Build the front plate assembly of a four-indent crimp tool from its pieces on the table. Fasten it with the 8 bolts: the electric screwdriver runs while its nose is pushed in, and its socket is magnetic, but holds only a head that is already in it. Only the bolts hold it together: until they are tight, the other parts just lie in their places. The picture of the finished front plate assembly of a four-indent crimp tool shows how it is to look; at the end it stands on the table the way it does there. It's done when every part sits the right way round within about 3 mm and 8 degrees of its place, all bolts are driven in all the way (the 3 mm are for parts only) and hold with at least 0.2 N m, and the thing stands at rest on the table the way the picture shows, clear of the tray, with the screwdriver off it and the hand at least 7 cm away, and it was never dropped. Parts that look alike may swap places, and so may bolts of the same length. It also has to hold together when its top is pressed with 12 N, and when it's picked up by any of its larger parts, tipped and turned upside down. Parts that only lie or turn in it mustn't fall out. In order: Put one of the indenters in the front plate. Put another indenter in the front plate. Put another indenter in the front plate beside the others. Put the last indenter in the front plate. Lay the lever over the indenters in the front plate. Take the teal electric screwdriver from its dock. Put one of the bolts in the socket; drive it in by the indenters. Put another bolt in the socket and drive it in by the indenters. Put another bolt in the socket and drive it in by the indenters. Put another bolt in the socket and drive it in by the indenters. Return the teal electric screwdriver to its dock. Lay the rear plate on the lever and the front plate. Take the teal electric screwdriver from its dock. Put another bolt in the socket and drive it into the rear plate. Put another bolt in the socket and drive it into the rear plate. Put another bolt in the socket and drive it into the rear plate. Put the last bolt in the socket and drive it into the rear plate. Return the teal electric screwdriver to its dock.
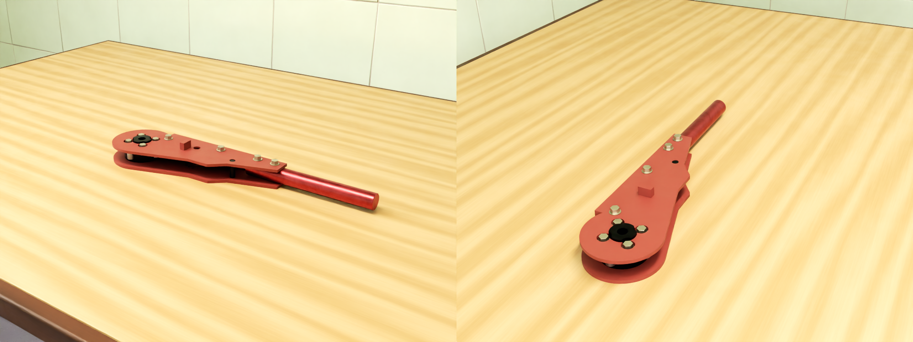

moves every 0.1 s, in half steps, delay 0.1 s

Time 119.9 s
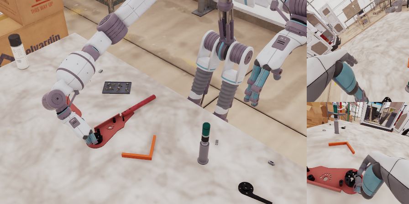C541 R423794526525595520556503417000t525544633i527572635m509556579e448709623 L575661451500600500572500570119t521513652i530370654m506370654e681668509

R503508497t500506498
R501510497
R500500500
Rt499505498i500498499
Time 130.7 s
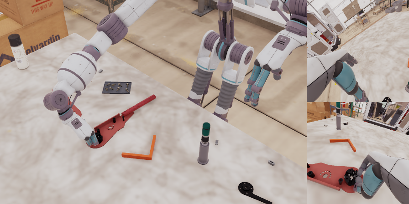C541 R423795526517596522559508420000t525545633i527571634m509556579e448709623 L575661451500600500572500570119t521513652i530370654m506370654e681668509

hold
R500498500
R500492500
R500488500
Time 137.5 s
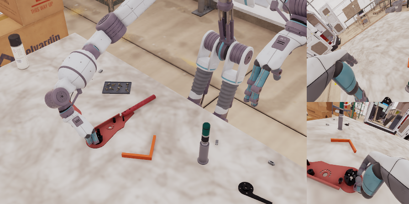C541 R423794526514598517562505421000t525546633i527571635m509556579e446711629 L575661451500600500572500570119t521513652i530370654m506370654e681668509

R499504498
R499502496
R499504496
R501504497
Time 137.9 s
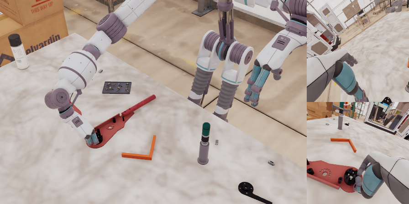C541 R422795525514598517562505421000t526545633i527571635m509556579e447711628 L575661451500600500572500570119t521514652i530370654m506370654e681668509

R502504499t500506497
R502504499
hold
hold
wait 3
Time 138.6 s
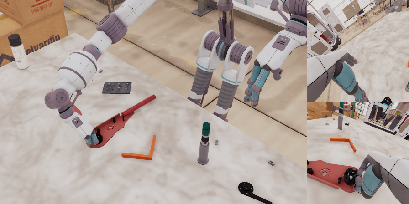C541 R422795525514598517562505421000t526545633i527571635m509556579e447711627 L575661451500600500572500570119t521513652i530370654m506370654e681668509

Rt500504498i501497499
Rt500501499i500499499
Rt500499500i500501500
R502504499
Rt500499500i500502501
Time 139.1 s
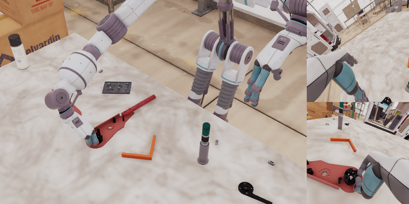C541 R422795525514598517562505421000t525544633i527571634m509556579e447711627 L575661451500600500572500570119t521513652i530370654m506370654e681668509

Rt500499500i499503501
Rt500496500i499505501
Rt500493501i499509501m500499504
Rt499492500i498510501m500498508
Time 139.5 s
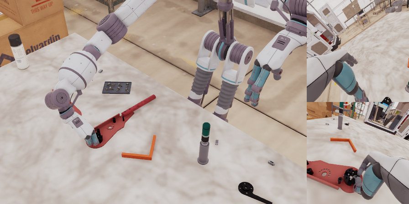C541 R422795525514598517562505421003t525541633i527574634m509555580e447711627 L575661451500600500572500570119t521513652i530370654m506370654e681668509

Rt499493500i499509501m500498509
Ri499506501m500500508
Ri499503501m500501507
Rt500503500i500498501m500501503
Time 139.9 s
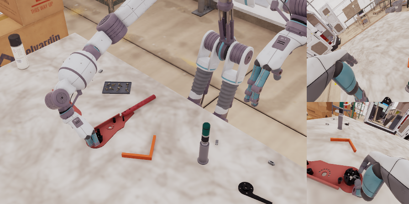C541 R422795525514598517562505421012t525535633i526581634m509554589e447711627 L575661451500600500572500570119t521513652i530370654m506370654e681668509

Rt500507499i501496500m500500498
Rt500507498i501495499m500500496
Rm500500496
Rm500500496
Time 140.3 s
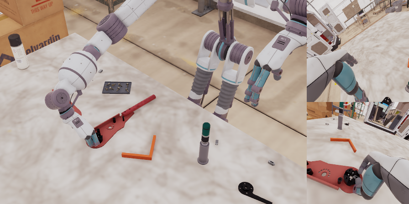C541 R423795525514598517562505421005t525541632i527577634m509554588e447711627 L575661451500600500572500570119t521513652i530370654m506370654e681668509

R501494502t500501500i500498500m500500496
R498486501t500496502i499503502m500500506
R493476498i499503502
R485474495
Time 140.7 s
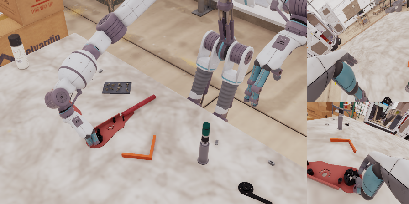C541 R422793525514598517562505421006t525540632i526578635m509554591e446711628 L575661451500600500572500570119t521513652i530370654m506370654e681668509

R485478495
R487484494
hold
R497498499
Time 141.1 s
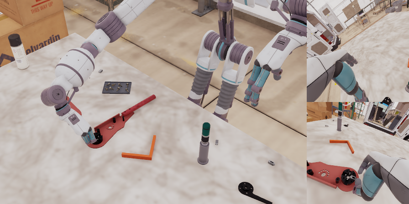C541 R419789524514598517562505421008t524538633i526579635m509554593e445708626 L575661451500600500572500570119t521514652i530370654m506370654e681668509

hold
hold
hold
hold
R500500500
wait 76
R500496500
R500484500
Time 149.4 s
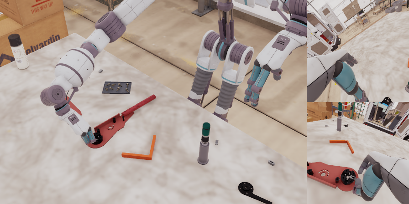C541 R419789524514598517562505421008t524538633i526579635m509554593e445709626 L575661451500600500572500570119t521514652i530370654m506370654e681668509

R498470505500504500500t500498500i500501500
R499456520500510500500
R500458539499520503500i500501500e461508594
R502474555499530503500t500498500i500502500
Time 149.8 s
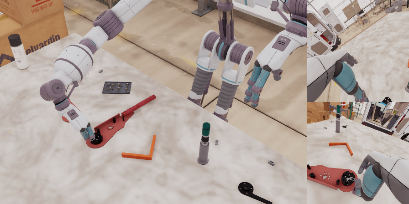C541 R419781527514598516556506417010t524537633i526580635m509554593e440709637 L575661450500600500572500570119t521513652i530370654m506370654e681668509

R502492568498538501500
R503504576497540499500t500496501i500503500
R501502577496542501500t500498501
R501500575496542501500t500496500i499504500
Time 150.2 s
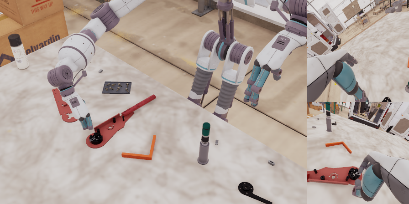C541 R420780542516598511531506405015t524534633i526583635m509554593e435713665 L575661451500600500572500570119t521513652i530370654m506370654e681668509

R501502575496540501500t500498500i499502500e490500621
R500504573498540501500t500496500i499504500
R500502573499540503500t500498500i500502500
R504504573499540503500t500496500i500503500
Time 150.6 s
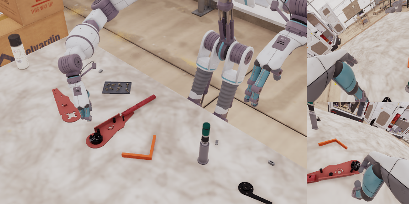C541 R420781555516599506506505400019t524531633i525586635m509554593e434713683 L575661451500600500572500570119t521514652i530370654m506370654e681668509

R502504574499540503500t500498500
R502504574499540503500t500497500i500503500
R502502572499540503500
R502504574499540503500t500498500
